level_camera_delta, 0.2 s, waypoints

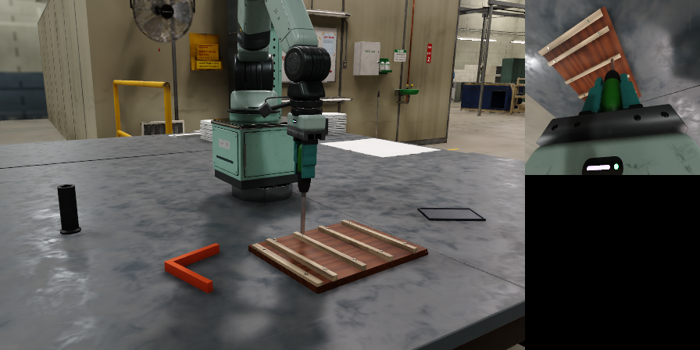R 91 199 908, 0 100 1, -30 -1 95, 29. Camera 371, 0 22 97, 100 0 0

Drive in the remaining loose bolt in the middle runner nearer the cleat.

R499503501500500500471
